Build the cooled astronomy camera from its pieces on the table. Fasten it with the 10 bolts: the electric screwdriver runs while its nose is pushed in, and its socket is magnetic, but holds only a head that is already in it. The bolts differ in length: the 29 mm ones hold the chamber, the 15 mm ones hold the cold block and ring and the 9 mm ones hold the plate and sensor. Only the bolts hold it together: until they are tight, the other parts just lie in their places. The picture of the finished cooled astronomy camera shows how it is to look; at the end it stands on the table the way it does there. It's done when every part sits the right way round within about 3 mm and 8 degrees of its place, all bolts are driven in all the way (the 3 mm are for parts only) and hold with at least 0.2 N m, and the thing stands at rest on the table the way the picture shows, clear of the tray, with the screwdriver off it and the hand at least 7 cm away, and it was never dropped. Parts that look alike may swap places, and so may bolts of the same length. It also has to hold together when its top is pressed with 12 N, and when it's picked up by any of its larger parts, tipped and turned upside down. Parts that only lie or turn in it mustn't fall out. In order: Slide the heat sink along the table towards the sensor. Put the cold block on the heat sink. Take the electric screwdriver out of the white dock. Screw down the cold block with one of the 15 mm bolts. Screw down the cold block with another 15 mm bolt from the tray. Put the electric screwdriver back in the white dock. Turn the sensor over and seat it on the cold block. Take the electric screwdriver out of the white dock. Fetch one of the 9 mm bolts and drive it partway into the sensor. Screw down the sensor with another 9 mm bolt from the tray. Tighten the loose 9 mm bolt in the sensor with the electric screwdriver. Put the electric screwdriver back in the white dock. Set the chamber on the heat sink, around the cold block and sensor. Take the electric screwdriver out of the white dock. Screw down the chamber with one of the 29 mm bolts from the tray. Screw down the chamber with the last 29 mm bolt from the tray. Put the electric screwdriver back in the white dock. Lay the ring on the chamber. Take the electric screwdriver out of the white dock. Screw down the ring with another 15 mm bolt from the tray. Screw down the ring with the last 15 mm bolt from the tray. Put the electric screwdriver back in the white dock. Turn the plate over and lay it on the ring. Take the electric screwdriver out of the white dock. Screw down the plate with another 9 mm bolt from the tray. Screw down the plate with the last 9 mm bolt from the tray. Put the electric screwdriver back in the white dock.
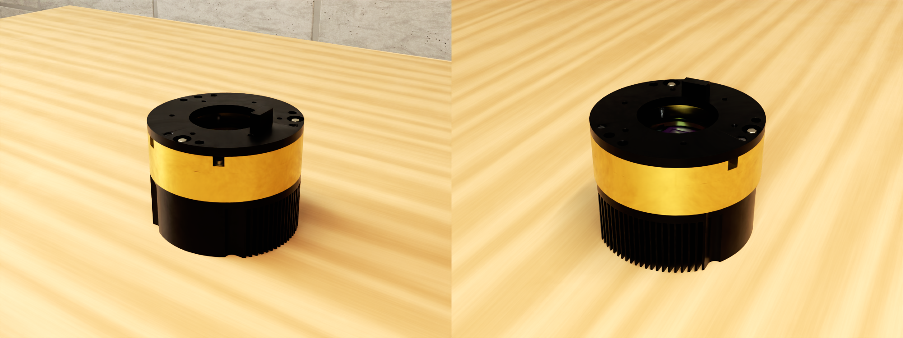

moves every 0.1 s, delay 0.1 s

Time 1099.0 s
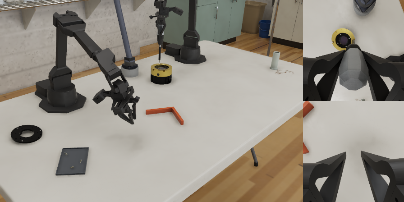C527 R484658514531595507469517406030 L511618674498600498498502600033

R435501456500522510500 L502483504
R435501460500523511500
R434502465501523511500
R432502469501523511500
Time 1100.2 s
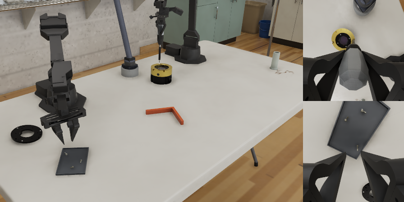C527 R428665489502600500416502446030 L511617674498600498498502600033

R495509498499502501500
hold
hold
hold
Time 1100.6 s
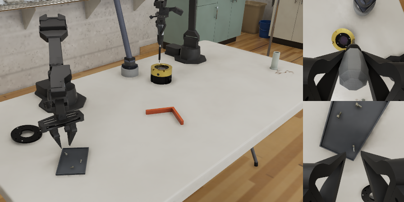C527 R426668488501600500415501447030 L511617674498600498498502600033

hold
hold
hold
hold
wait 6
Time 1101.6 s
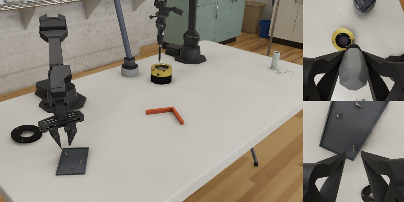C527 R426668488501600500415501447030 L511617674498600498498502600033

hold
hold
hold
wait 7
L502484503
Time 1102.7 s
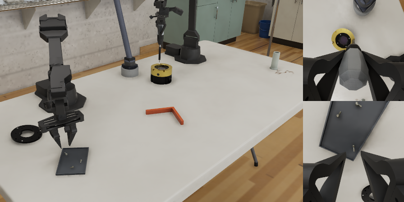C527 R426668488501600500415501447030 L511617674497600498498502600033

L501486503
L501487503
L501488503
L502489504
L502489504
hold
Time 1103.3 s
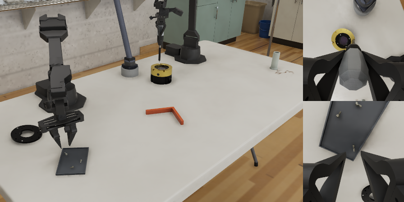C527 R426668488501600500415501447030 L511619674497600498498502600033

hold
hold
R500498499
hold
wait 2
